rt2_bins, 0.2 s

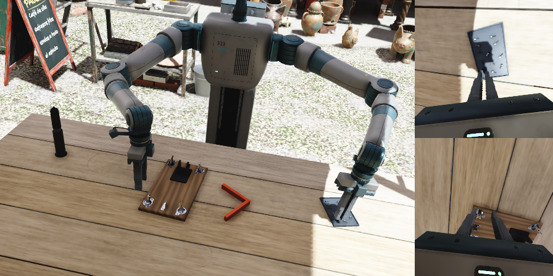R 749 -211 95, 0 0 -100, -100 -5 0, 45. L 665 493 35, 8 -14 -99, -21 96 -16, 9. Base. Camera 1759 149 982, -83 -12 -54, -19 98 8

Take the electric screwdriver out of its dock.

0 115 99 148 127 129 155 154 128 128 128 128 128 128 236 128 128 128
